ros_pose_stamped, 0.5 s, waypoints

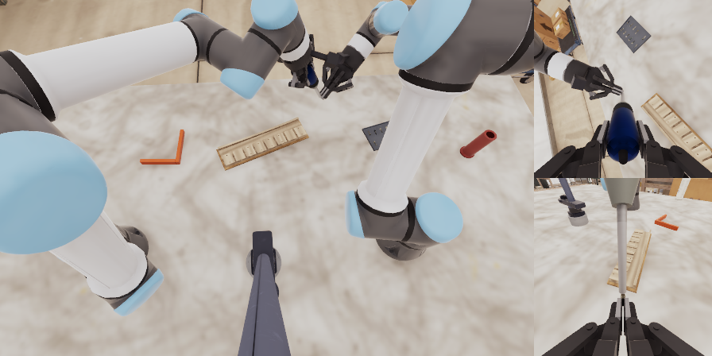R 533 -239 115, -51 61 -61, 77 64 0, 2. L 454 -143 285, 32 -37 -87, -83 33 -44, 36. Camera -100 -3 841, 41 -2 -91, -6 -100 0
right_pose: {position: {x: 0.5334, y: -0.2386, z: 0.1153}, orientation: {x: -0.380, y: -0.812, z: -0.187, w: 0.401}}
right_gripper: {position: 0.0018}
left_pose: {position: {x: 0.4540, y: -0.1429, z: 0.2845}, orientation: {x: -0.522, y: 0.815, z: -0.248, w: 0.035}}
left_gripper: {position: 0.0364}

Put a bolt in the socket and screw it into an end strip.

right_pose: {position: {x: 0.5344, y: -0.2386, z: 0.1164}, orientation: {x: -0.380, y: -0.812, z: -0.187, w: 0.402}}
right_gripper: {position: 0.0000}
left_pose: {position: {x: 0.4553, y: -0.1463, z: 0.2791}, orientation: {x: -0.522, y: 0.815, z: -0.250, w: 0.035}}
left_gripper: {position: 0.0265}
